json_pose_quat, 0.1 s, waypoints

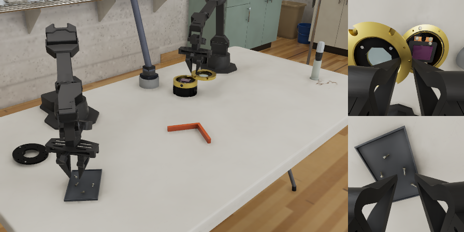R 459 -695 41, -1 1 -100, -82 -57 0, 30. L 216 90 114, 0 -1 -100, -90 -44 1, 20. Camera 1310 -1138 703, -63 63 -45, 70 71 2
{"right": {"position": [0.459, -0.695, 0.041], "rotation": [0.001, -0.887, 0.463, 0.005], "gripper": 0.030}, "left": {"position": [0.216, 0.090, 0.114], "rotation": [0.003, 0.849, -0.528, 0.000], "gripper": 0.020}}

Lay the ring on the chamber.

{"right": {"rotation": [0.002, -0.886, 0.463, -0.001]}, "left": {"position": [0.189, 0.073, 0.114], "rotation": [0.001, 0.851, -0.524, -0.003], "gripper": 0.015}}
